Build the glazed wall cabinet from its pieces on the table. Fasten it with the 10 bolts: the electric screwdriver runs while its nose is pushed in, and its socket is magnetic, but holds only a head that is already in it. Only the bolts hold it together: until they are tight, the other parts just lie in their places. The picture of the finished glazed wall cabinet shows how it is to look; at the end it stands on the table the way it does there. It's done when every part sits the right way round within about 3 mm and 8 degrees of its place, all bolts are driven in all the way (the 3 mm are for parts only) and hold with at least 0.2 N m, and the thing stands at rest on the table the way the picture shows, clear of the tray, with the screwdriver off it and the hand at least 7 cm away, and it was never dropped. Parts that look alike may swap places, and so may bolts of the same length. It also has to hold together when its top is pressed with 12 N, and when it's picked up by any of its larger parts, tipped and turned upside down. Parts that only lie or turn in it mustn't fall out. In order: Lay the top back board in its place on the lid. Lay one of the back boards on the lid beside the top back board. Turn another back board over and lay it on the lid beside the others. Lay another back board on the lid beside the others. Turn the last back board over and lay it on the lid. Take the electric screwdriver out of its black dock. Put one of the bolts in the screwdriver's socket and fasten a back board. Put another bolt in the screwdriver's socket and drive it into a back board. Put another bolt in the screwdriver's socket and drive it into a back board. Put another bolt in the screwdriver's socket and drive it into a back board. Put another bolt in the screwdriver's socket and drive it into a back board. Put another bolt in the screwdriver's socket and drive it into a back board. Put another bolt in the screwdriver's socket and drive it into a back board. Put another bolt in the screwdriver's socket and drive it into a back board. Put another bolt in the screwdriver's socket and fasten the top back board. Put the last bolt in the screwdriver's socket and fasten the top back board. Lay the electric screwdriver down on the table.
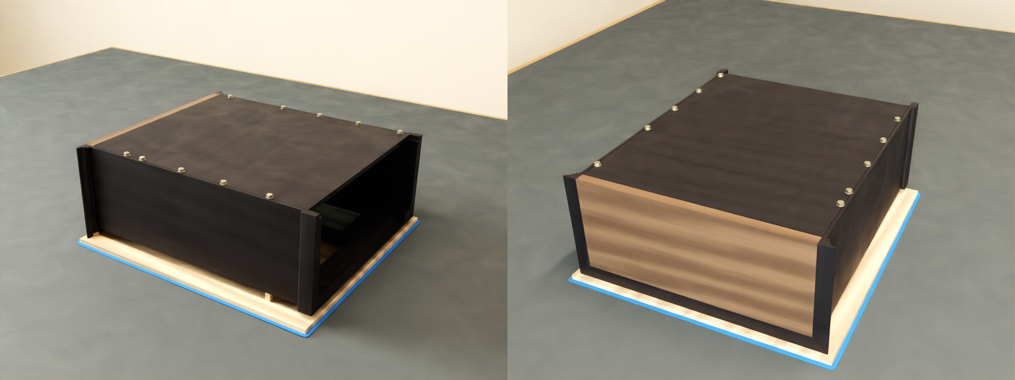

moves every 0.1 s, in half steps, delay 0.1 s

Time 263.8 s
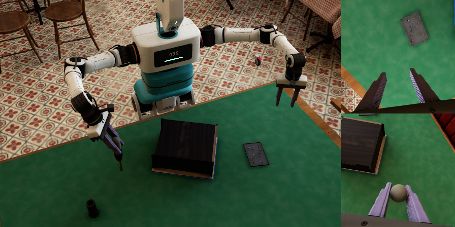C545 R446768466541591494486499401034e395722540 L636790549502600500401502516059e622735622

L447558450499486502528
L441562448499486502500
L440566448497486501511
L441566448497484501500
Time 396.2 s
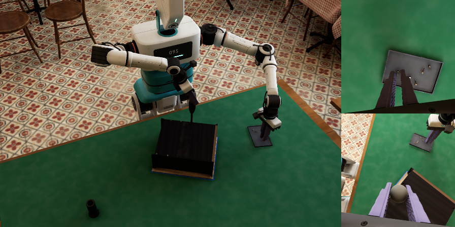C545 R527782551539591515537499407033e429702536 L621844544502600501453500588013e620759616

L523488512501512496500
L513494506
R500510500 L504500501502502501500
hold
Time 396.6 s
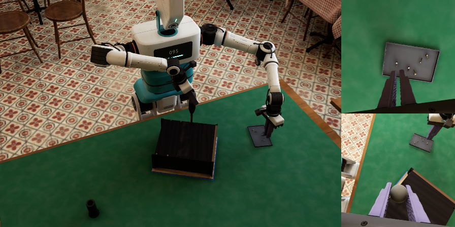C545 R527782551539591515537500407033e428703536 L625842546504600501459501591009e621757618

hold
R500510500
hold
hold
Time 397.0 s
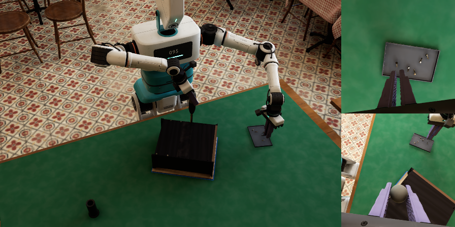C545 R527783551539591515537500407033e428703536 L625842545503600502460500591009e621757617

hold
hold
R500510500
R498510499
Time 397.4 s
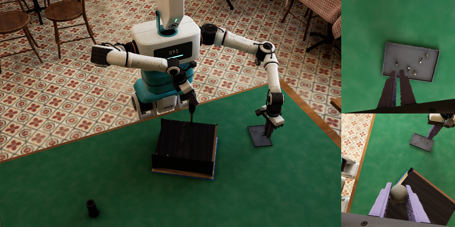C545 R527783551539591515537500407033e428703536 L625842545503600502460500591009e621757617

R498510499
hold
R500512500
hold
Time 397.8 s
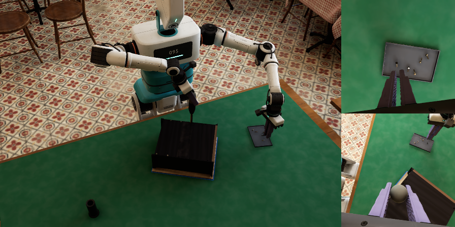C545 R527783551539591515537500407033e428703536 L625842545503600502460500591009e621757617

hold
hold
hold
hold
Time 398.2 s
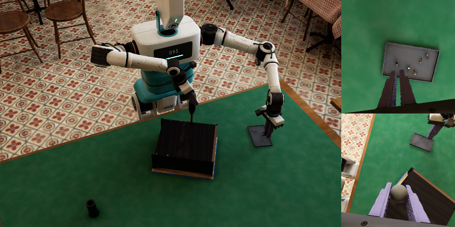C545 R527783551539591515537500407033e428703536 L625842545503600502460500591009e621757617

hold
hold
R500506500
R500500500
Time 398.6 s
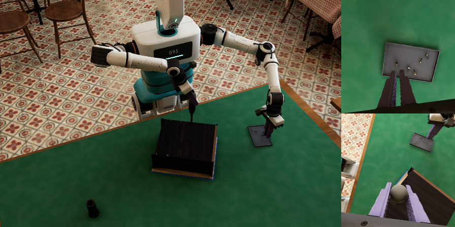C545 R527783551539591515537500407033e428703536 L625842545503600502460500591009e621757617

R498498499
R498500499
hold
hold
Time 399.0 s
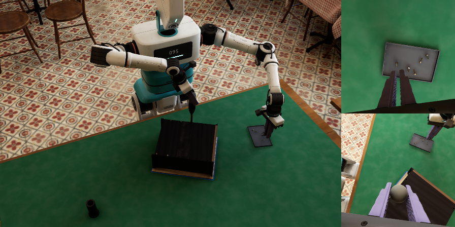C545 R526782551539591515538500407033e428703536 L625842545503600502460500591009e621757617

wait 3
L500500500
R500504500
R499508502
R499512502
R499512502
R498512499
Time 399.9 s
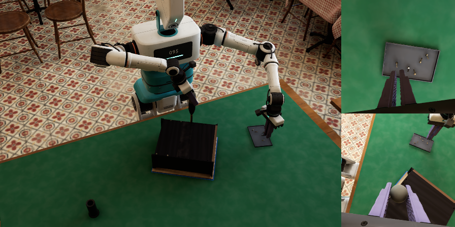C545 R526783551539591515538499407033e428703536 L625842545503600502460500591009e621757617

hold
hold
hold
hold
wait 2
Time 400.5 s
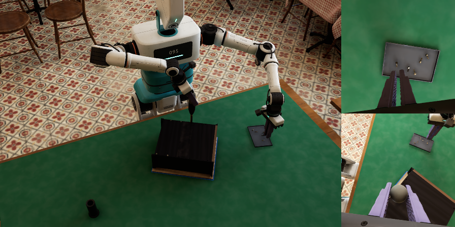C545 R526783551540591515537499407033e427703536 L625842545503600502460500591009e621757617

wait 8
R499508502
R500502500
R500496500
R498498499
hold
hold
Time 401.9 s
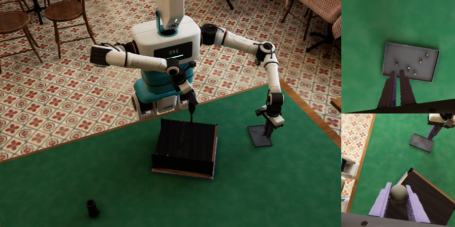C545 R526782551539591515538500407033e427703536 L625842545503600502460500591009e621757617

hold
hold
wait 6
R500496500 L498506499500504500500
R500488500 L495514496501508498500e499498496
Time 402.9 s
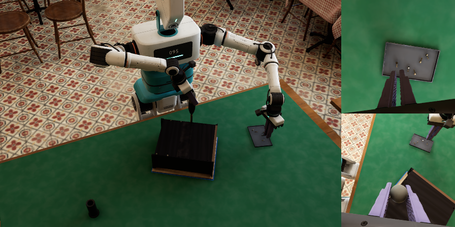C545 R526782551540591516538499407033e427703536 L625842545503600501460500592009e621757617

R500476500e501494509 L491520495501510498500
R498466499 L489518494500510500500
R502468501 L493516496498508499500
R502478501 L498514499
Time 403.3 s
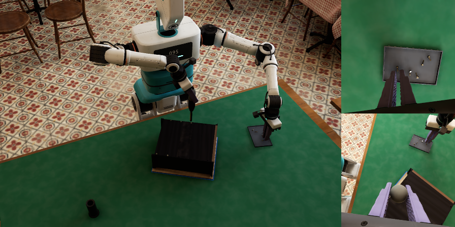C545 R526778551539591515537500407033e427702537 L623846544504600501467500594009e621757615

R500486500 L501508498
L501506498
R500498500 L498506499
L500508500
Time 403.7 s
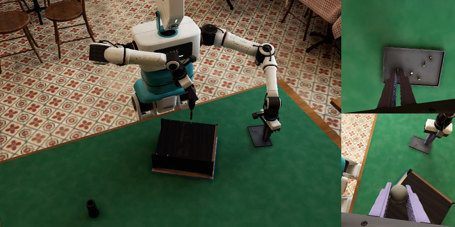C545 R526775551539591515538500407033e426701538 L623848544505600501468501595009e620758615

L500508500
L502506501
L502504501
hold
hold
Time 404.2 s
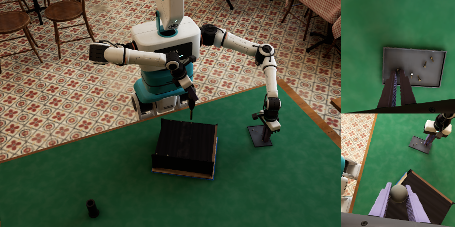C545 R526775551539591515537500407033e426701538 L623849544504600501468501595009e620759615

L500504500500498500491
hold
L502504501500500500500
hold
hold
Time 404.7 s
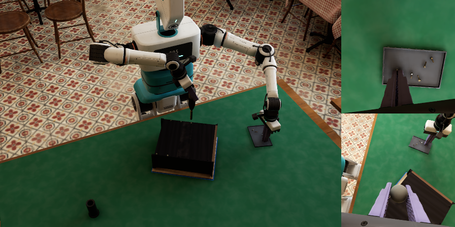C545 R526776551539591515538500407033e426701538 L623849544504600501467501594001e620759615

hold
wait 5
L497484501
L492456499501500503500
L478430497499504516500
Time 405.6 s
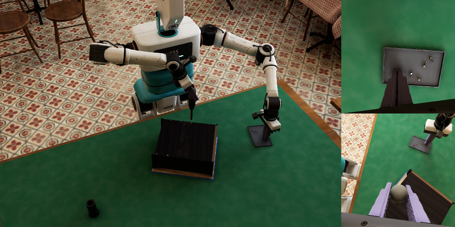C545 R526776551539591515538500407033e426701538 L623846544504600501467500594001e620758615

L463416496498506531500
L453412495499508540500
L441414493498510544500
L425422489497510546500
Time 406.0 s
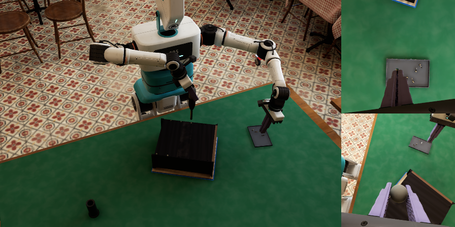C545 R526776551539591515538500407033e426701538 L614828543480598500473495596001e622754617

L415436488497508547500
L406456485495508547500
L398472482493508544500
L392482482493508544500
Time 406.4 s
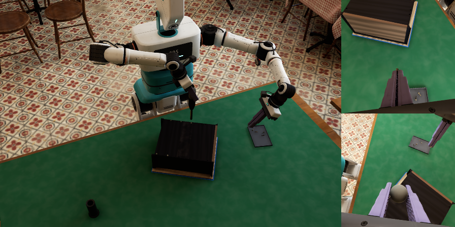C545 R526776551539591515537500407033e426701538 L594815540448585499482490598001e621755615

L388488483492506544500
L388488483492506542500
L387486485492506542500e486536487
R507486485 L389486484490504543500
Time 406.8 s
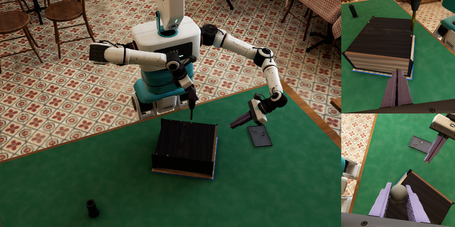C545 R526775551539591515538500407033e426701538 L569812536423564498491491599001e618763612

R518470466 L394488483490504543500
R530456449 L396490482490502541500
R536446436 L398492482491502539500
R536442436 L413492487491502533500
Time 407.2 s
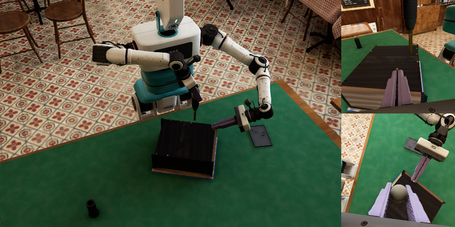C545 R531768542538591516538500407033e429702537 L545810532407536497495497600001e613773609

R534448444 L437494491494500525500
R526470462 L465498497497500514500
R513494479 L489500501498500506500
R505504491
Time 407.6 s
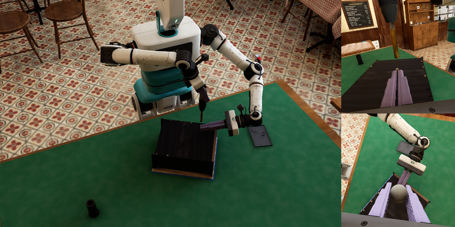C545 R538760532539591516538500407033e438702536 L533809530402521497497500600001e608781606

hold
L500500500
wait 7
R498500499
R496510501
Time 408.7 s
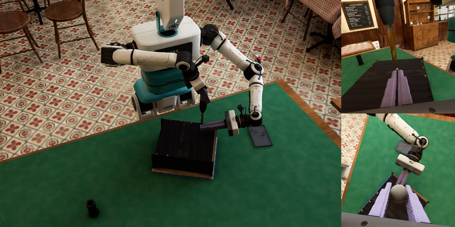C545 R538761531539591515537500407033e438703536 L534809530402521496497500600001e608782606

R494520500
R494520500
R496516501
R500510500
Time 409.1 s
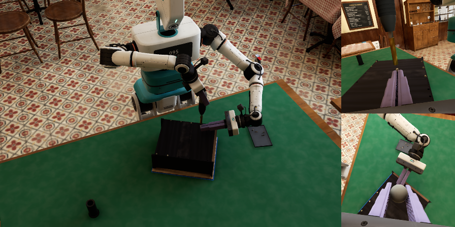C545 R537764531539591515538500407033e437704535 L534809530402521496496500600001e608782606

R502506501 L500498500
R502504501
R500504500
R500504500
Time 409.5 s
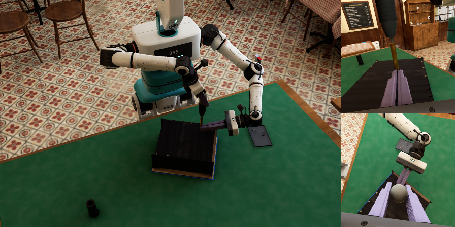C545 R537766531539591515537500407033e437705535 L534809530402521496497500600001e608782606

R500504500
R500506500
R500510500
R500510500
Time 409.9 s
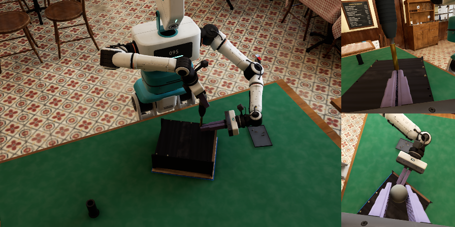C545 R537767531539591515537500407033e437705534 L534809530402521496496500600001e608782606

R500510500 L500494500
R501510498 L500494500500500506500
R501510498 L503494499501500511500
R500510500 L500494500499500515500
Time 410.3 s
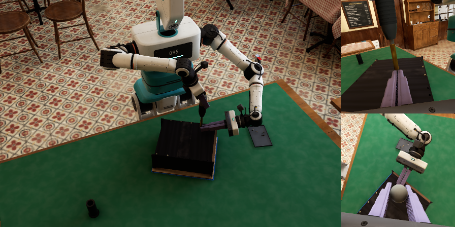C545 R537768531539591516537500407033e437705534 L534810530402521496496500600001e607782606

L496496501500500519500
L496496501500500519500
L500496500498500518500
L499496502499500510500
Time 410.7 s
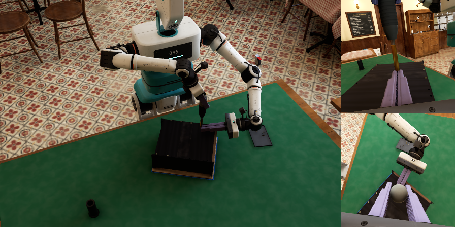C545 R537769531539591516538500407033e437706534 L533809530400509497496500600001e604786605

R498502499
R498496499
R500494500
R500496500 L502498501
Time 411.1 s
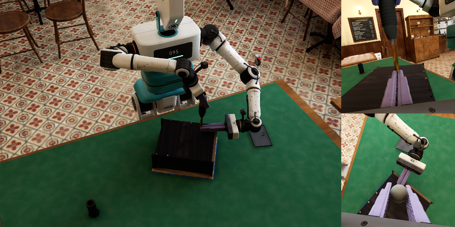C545 R537768531539591516538500407033e437705534 L533809531400505497497500600001e603787605

hold
L502500501499500502500
L500500500
hold
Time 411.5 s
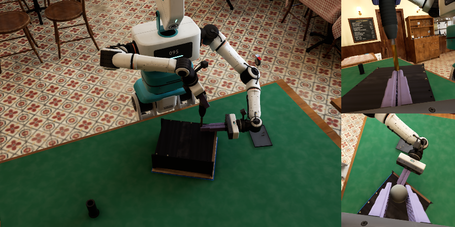C545 R537768531539591516538500407033e437705534 L534809530400505496496500600001e603787605

hold
hold
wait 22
L500500500500500500514
hold
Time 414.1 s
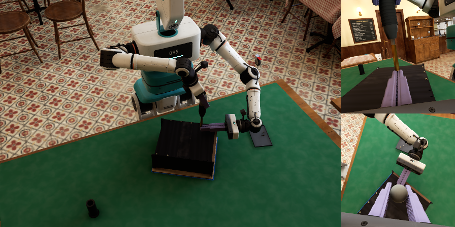C545 R537768531539591516537500407033e437705534 L533809530400504496496500600001e603787605

R498498499
hold
hold
L502500501
L506500502
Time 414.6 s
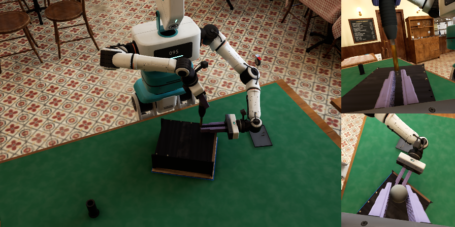C545 R537768531539591515537500407033e437705534 L534809530400504496496500600014e603787605

R500494500 L520500503
R500490500 L534500501503500499500
R499474497 L535494503513498494500e518476502
R496456494 L527484507527498488500
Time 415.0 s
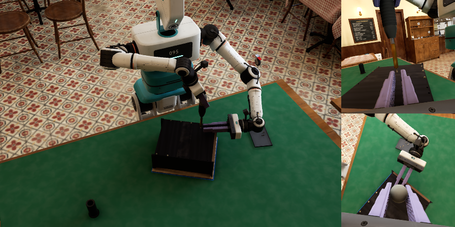C545 R537767531539591515537500407033e437705534 L538809531400505496496499600014e604787605

R486458487 L529476514543496479500
R477476473 L539476522556492472500
R468498457 L549478523563486471500
R457518445 L554484522563484471500
